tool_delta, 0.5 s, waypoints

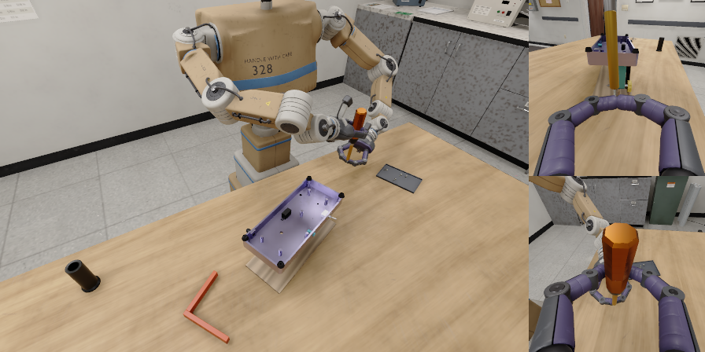R 268 425 676, 69 37 62, 64 9 -76, 22, tips 0 -19 145, 0 19 146. L 276 586 705, -65 14 -75, -76 -7 65, 0, tips 0 6 130, 0 -5 130. Base. Camera 717, -1 68 74, 100 2 0

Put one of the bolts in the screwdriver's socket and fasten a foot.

R500500500500500500485t500526488i500461477 L489500501t500498498i500503499
